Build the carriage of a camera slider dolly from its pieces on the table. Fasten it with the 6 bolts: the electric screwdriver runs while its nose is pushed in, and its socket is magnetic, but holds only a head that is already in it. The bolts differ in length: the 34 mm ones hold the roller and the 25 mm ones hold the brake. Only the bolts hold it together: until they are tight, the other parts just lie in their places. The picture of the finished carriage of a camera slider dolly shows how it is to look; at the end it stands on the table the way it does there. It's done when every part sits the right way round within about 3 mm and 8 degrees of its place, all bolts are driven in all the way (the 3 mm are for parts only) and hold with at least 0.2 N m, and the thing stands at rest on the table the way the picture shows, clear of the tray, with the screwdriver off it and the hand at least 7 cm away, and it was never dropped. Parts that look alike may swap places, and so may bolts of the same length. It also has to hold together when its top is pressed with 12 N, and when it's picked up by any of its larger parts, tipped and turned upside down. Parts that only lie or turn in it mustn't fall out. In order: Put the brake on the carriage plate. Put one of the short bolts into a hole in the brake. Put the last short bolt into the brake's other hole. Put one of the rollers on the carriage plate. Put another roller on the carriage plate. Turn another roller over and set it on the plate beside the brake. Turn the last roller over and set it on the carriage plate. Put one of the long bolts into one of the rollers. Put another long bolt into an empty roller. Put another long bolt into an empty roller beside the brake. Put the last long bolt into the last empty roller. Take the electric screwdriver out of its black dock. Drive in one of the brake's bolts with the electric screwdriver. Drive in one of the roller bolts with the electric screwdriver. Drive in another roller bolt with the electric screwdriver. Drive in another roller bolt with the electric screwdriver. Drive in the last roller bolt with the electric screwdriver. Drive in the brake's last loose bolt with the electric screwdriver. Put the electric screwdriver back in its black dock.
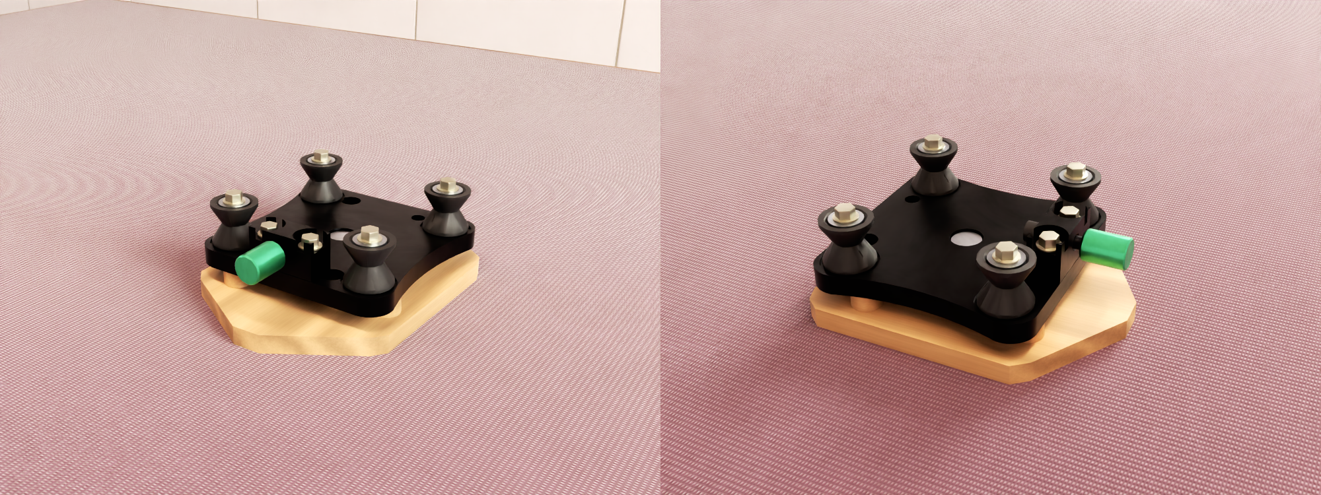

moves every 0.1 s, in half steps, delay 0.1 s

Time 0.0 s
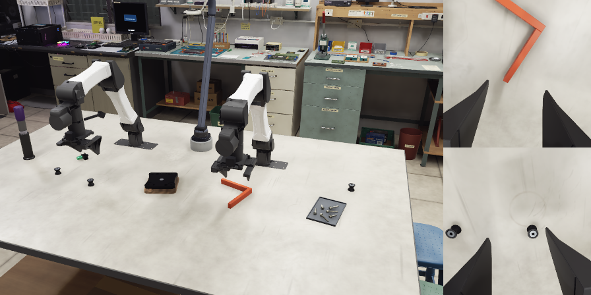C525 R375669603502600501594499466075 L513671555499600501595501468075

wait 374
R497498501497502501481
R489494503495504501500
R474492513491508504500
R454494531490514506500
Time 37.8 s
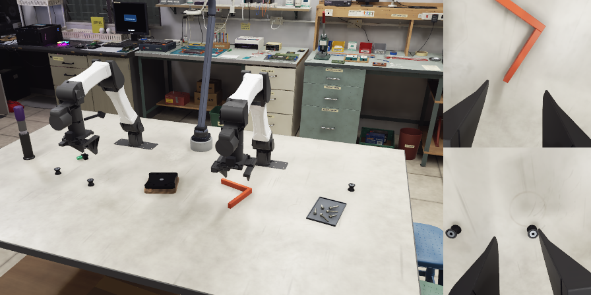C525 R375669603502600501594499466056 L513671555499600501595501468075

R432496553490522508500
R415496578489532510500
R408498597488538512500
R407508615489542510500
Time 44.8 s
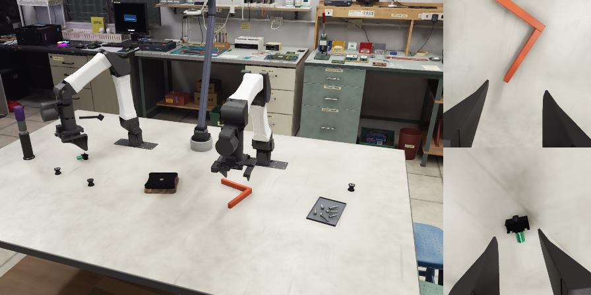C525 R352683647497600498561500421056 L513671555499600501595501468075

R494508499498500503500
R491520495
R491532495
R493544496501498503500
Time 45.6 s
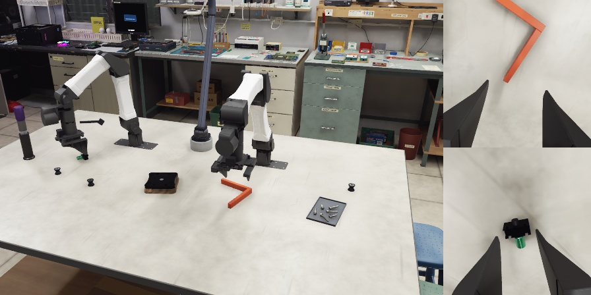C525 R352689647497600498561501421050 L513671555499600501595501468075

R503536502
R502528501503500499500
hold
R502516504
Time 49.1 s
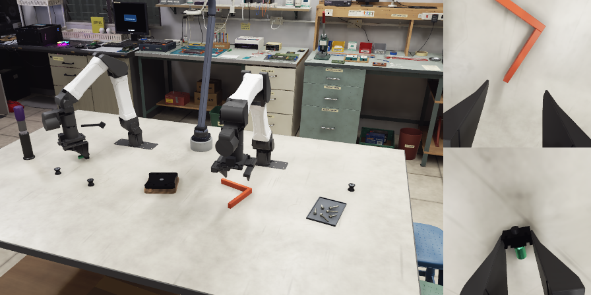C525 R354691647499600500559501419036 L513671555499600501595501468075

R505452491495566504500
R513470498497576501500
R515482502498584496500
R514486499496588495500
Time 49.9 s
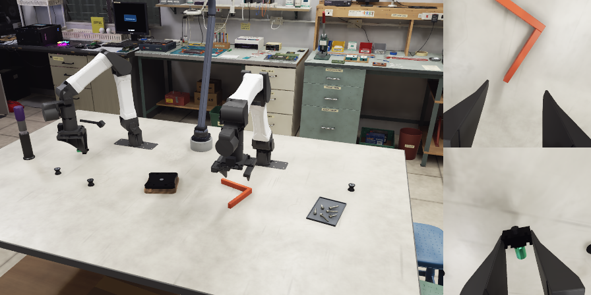C525 R354685646497600499500499400036 L513671555499600501595501468075

R505492496497594494500
R504492498496592495500
R501492498495586497500
R496494500497578498500
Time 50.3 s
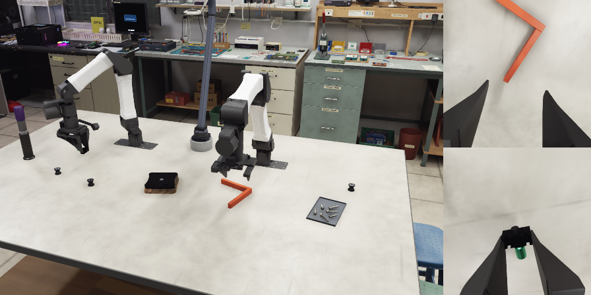C525 R353685646498600499467498406036 L513671555499600501595501468075

R489498498495566501500
R485506498494552503500
R490520501495538501500
R495534501496526500500
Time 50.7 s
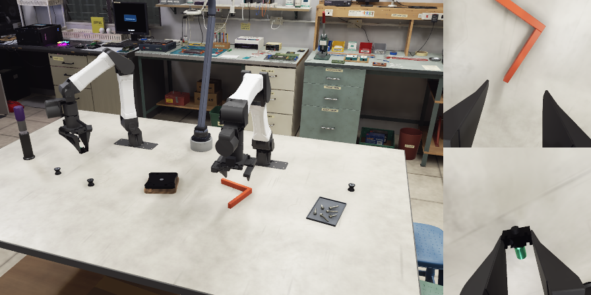C525 R352685646497600499439497421036 L513671555499600501595501468075

R495538501
R497540501497512498500
R500540500
R503538499498506496500
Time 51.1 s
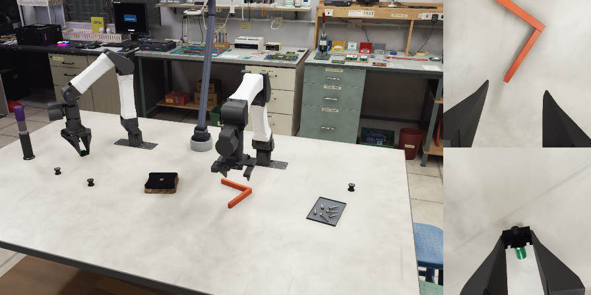C525 R352689647497600498433497426036 L513671555499600501595501468075

R503532499
R503526499499504497500
R501518498
R501514498499504497514
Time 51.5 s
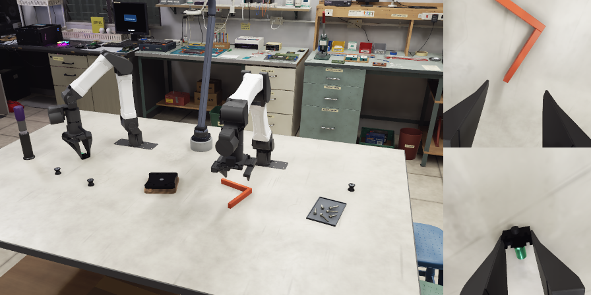C525 R352692647498600499433498426036 L513671555499600501595501468075

hold
hold
hold
hold
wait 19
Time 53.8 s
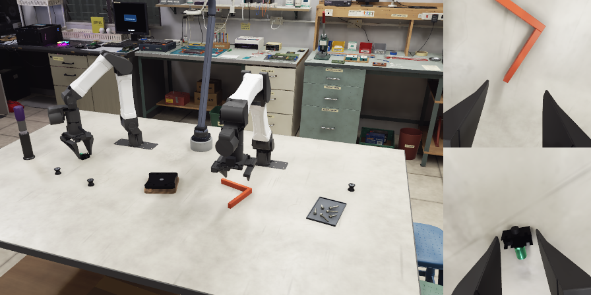C525 R352693647498600499433497426050 L513671555499600501595501468075

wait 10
R504502500
R505488503501500498500
R509474505501494498500
R511460504501486498500
R508446502500472500506
R503436499497458505500
R503438499495444509500
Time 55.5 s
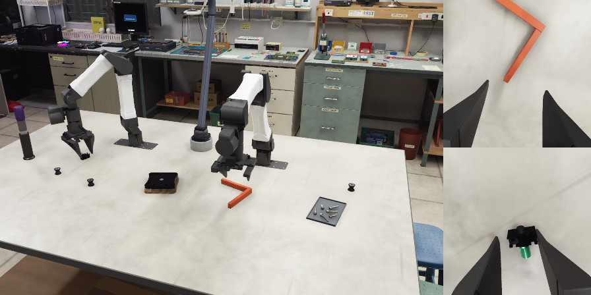C525 R354692648500600500434500425050 L513671555499600501595501468075

R512448503494430506500
R525464508496418502500
R536480514497408498500
R538490518498404496500
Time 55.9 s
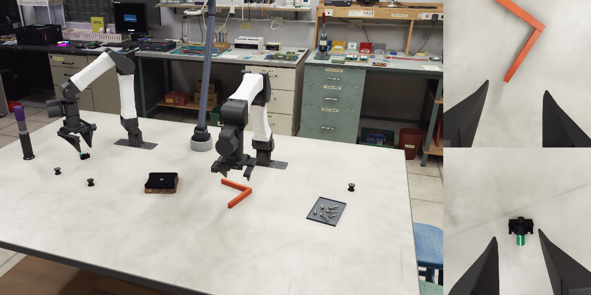C525 R354685648498600498454497411056 L513671555499600501595501468075

R534492520497402498500
R527492521496400500500
R525492521496400500500
R522492522496398500500
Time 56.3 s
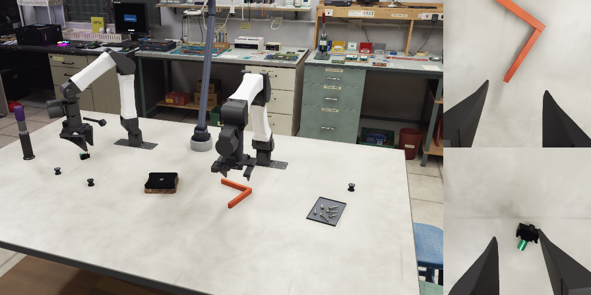C525 R358684650500600498492498400056 L513671555499600501595501468075

R518494520496398500500
R516496521496398500500
R512496519496400500500
R509496517496400500500
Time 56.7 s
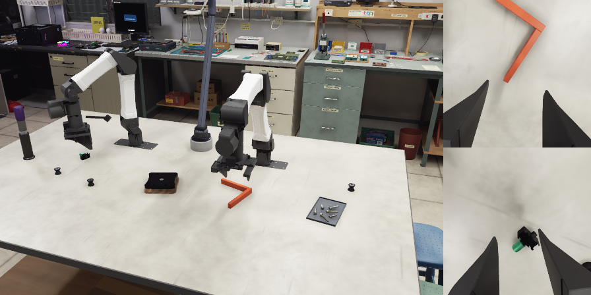C525 R359684652500600497534497406056 L513671555499600501595501468075

R506498517496400500500
R504498516496398500500
R504500514496398500500
R501500510496398500500
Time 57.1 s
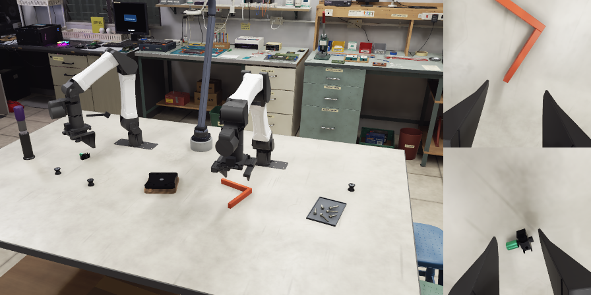C525 R358684654500600496565497424056 L513671555499600501595501468075

R499500506496398500500
R496500502496400500500
R495500501496400500500
R495500497496400500500
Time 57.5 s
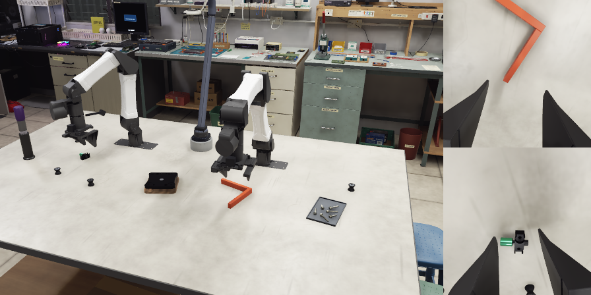C525 R357684655501600495592497462056 L513671555499600501595501468075

R492500493495400501500
R493500489495398501500
R495500485493398500500
R494500483493398500500
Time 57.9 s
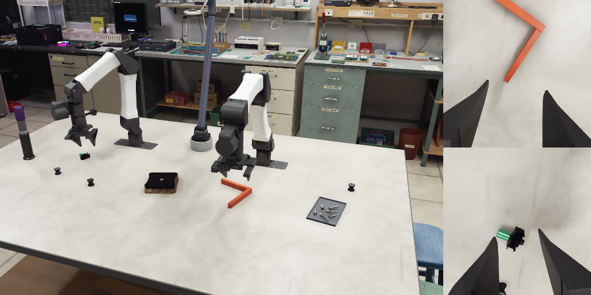C525 R355684654502600494600498502056 L513671555499600501595501468075

R496498479493400500500
R499498478495404501500
R503498476495410501500
R504500477496420500500
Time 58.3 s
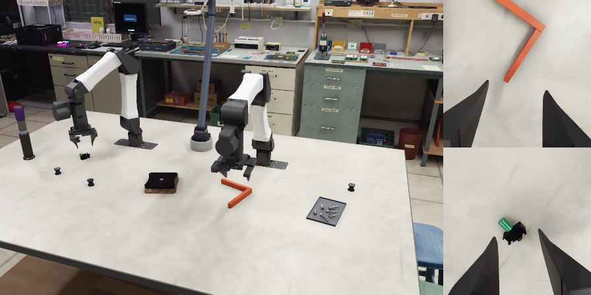C525 R353684651503600493591500542056 L513671555499600501595501468075

R509500480496434500500
R511500486497450498500
R513500489498464499500
hold
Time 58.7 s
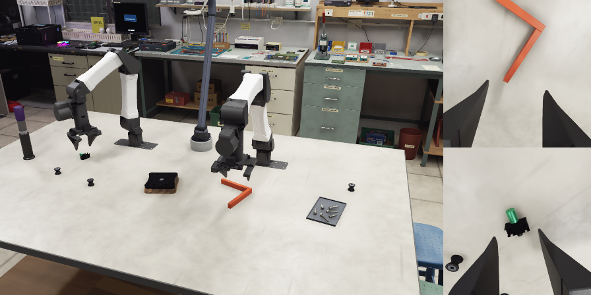C525 R352683648504600493574502568056 L513671555499600501595501468075

R514500499499484497500
R513500501
hold
hold
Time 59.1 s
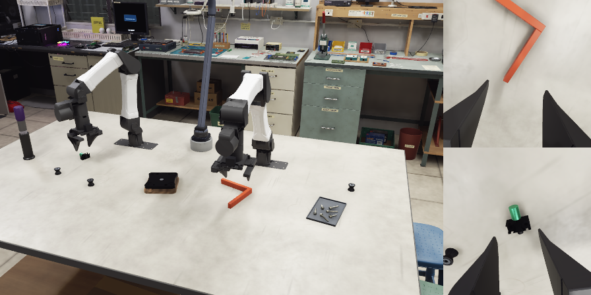C525 R352683647504600493568502573056 L513671555499600501595501468075

hold
hold
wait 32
R511500502499496497494
R505504496497496501500
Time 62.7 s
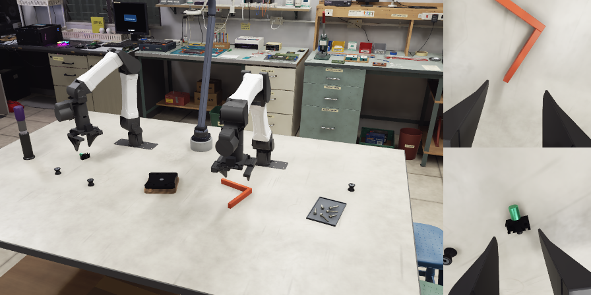C525 R352683647505600493567502574056 L513671555499600501595501468075

R496510491495494504500
R494520490497494505500
R493534491499494506500
R499544495500494504500
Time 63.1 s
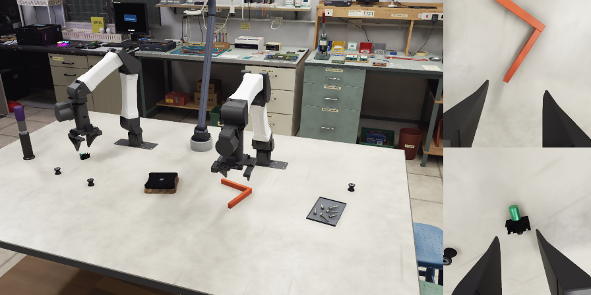C525 R352684647504600493567503574050 L513671555499600501595501468075

R504550498
R508550502504496500500
R510546503505500499500
R508536502
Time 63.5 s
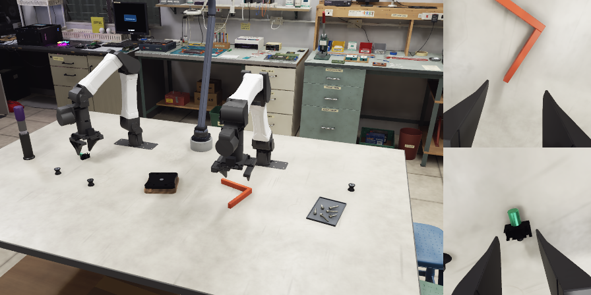C525 R352688647503600492566504575050 L513671555499600501595501468075

R506528501
hold
hold
hold
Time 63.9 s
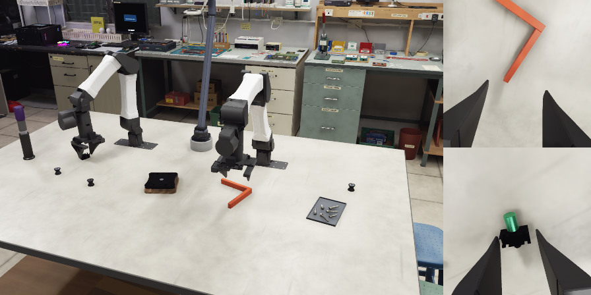C525 R353692647504600493566502575050 L513671555499600501595501468075

hold
hold
R504510505503502499494
hold
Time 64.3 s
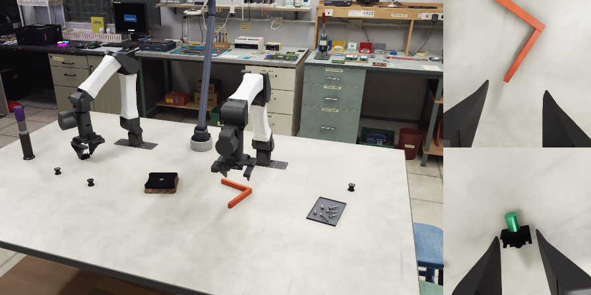C525 R353693646504600493566503575050 L513671555499600501595501468075

R504510505503502499494
hold
R504510505504502500494
hold
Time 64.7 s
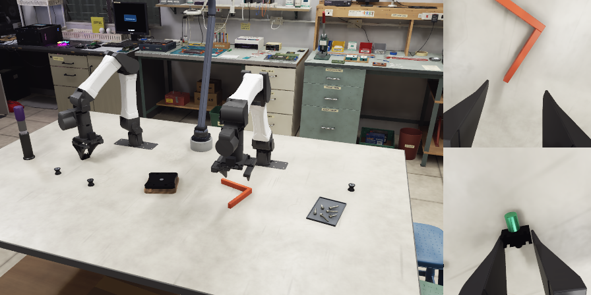C525 R353693646504600492566503575036 L513671555499600501595501468075

hold
hold
R503510506504500498494
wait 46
L500500500500500500469
R506500506504502498500 L508496495497492498500
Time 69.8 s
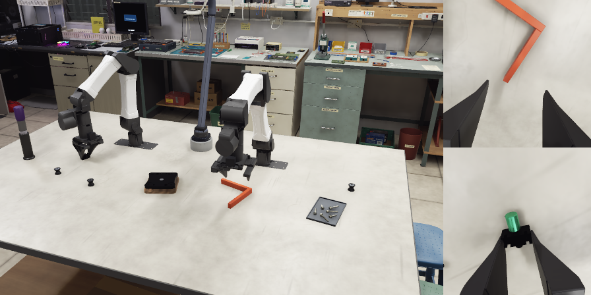C525 R353693646504600493566503575036 L513671555499600501595501468075

R507486504501504498500 L518492490492482498500
R510470503502512497500 L536490482489468496500
R515456502504524498500 L558490472487454495500
R519444488505536499500 L587490467486440492500
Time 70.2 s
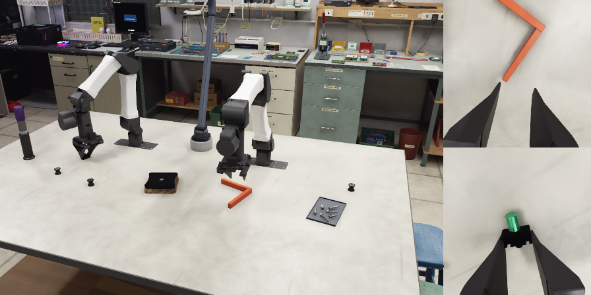C525 R354692647505600494567502574036 L515671554499600501596501473044

R519440467506546501500 L608488466484428491500
R530440441506552501500 L625486469483420490500
R542446420508554502500 L632484473481416489500
R561458408510554499500 L638482479481414489500
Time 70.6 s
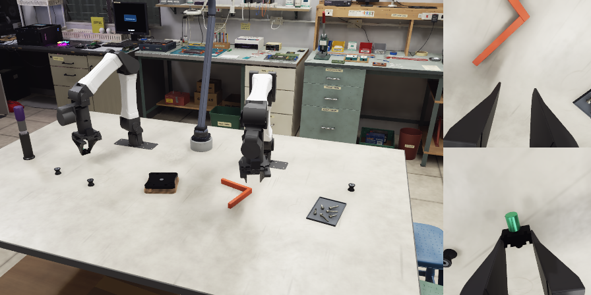C525 R356684641503600493578502563036 L530671550503600498600497504044

R577470404510554499500 L639482484481414489500
R593474401510554499500 L643482494481414489500
R603474400509554501500 L643484505481414489500
R612476404508554502500 L644482515482414487500
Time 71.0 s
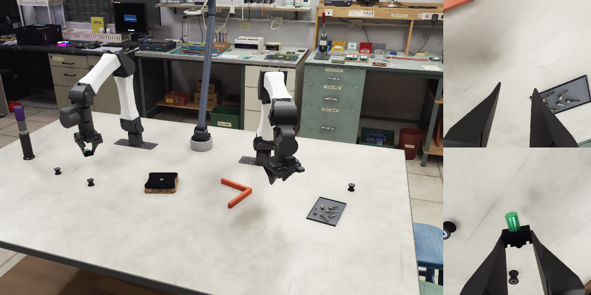C525 R367680625503600494587500549036 L550670548509599494591495542044

R619480412506552501500 L640480522482416487500
R626484424506552501500 L639480528483416485500
R630486433506550501500 L637484535483416485500
R632488441505550503500 L637488543485414486500
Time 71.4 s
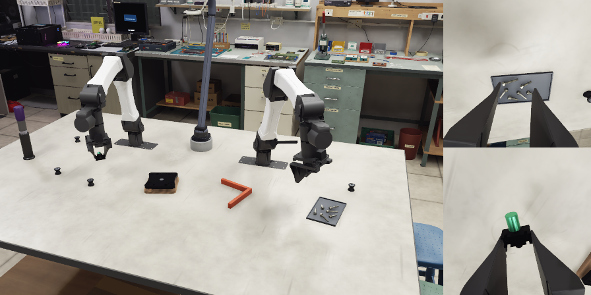C525 R384677610502600494594500534036 L570669551516599493568494573044

R635492445505548503500 L634488553486414485500
R639494454505548503500 L634486560484414484500
R643496461505548503500 L631482565485414482500
R647498468505546503500 L629480569483416481500
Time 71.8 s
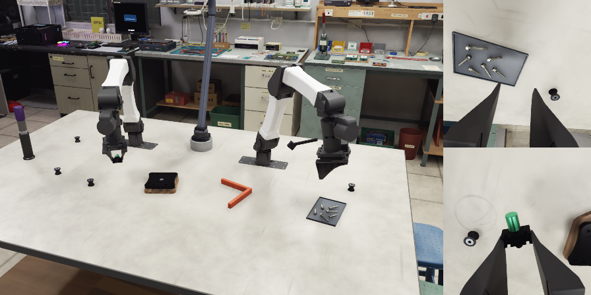C525 R404676601502600494598500519036 L589669559522598497535495594044

R648500473503544502500 L628482571483420481500
R648502478503540502500 L618490572486426480500
R646506484501536503500 L603500570487436483500
R635512487499530502500 L576510561490450485500
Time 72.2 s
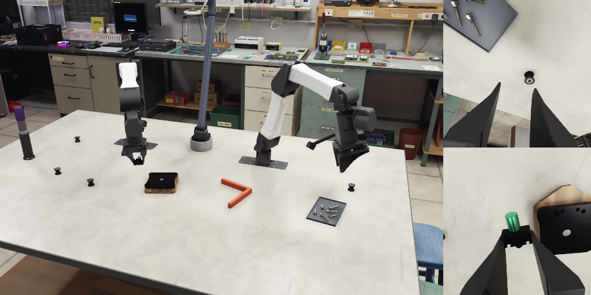C525 R426676597502600493600499505036 L607668570528596501499500600044

R622520490496522500500 L549518547494464490500
R593530499497516501500 L526518531
R560538508502510504500 L513514517497486494500
R535538507502508504500 L507508509
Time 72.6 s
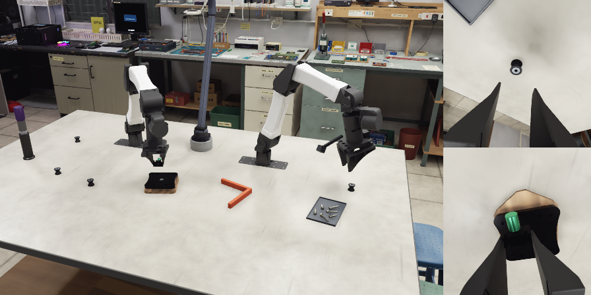C525 R442677597502600492600498499036 L614671577530595505483500598044

R516534505502506504500 L507498504
R503530502
hold
hold
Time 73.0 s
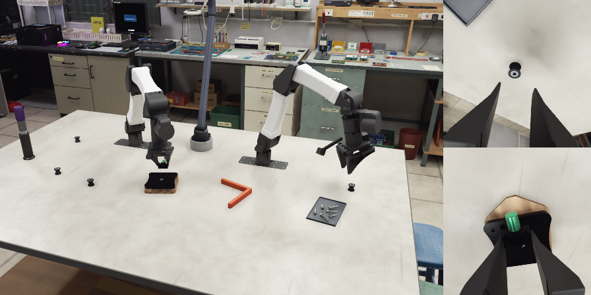C525 R446680598502600493600498497036 L614674577529595505481500598044

hold
hold
hold
R499518502
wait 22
R500514500501502503500
R502510497498500499500
R503514495
R498530496500498500500
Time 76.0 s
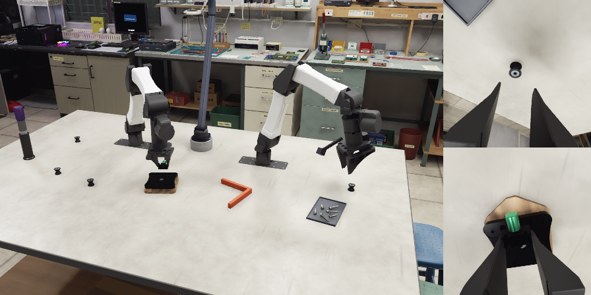C525 R447680598502600492600498496036 L614674577530595505481501598044

R494540499502498501500
R495544504504498500500
R496540507507498500500
R498534503
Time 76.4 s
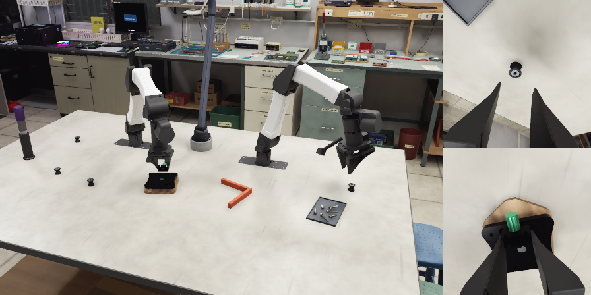C525 R446683598502600493600498496036 L614674577530595505481501598044

hold
R498526503
hold
hold
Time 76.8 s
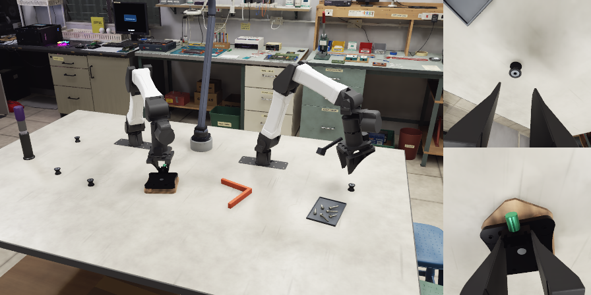C525 R446684598502600493600498496036 L614674577530595505481501598044

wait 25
R497514501502502501500
R497502498498510503500
R496498495495514504500
R494496494
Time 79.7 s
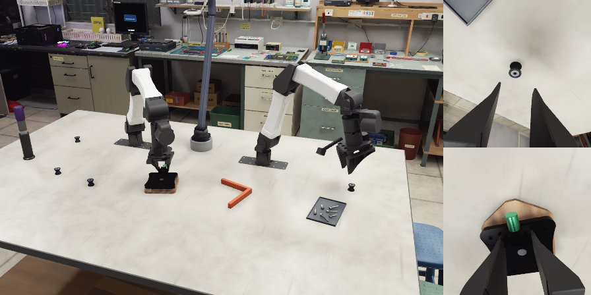C525 R446684598502600493600498496036 L614674577530595505481501598044

hold
R496498495496510502500
hold
hold
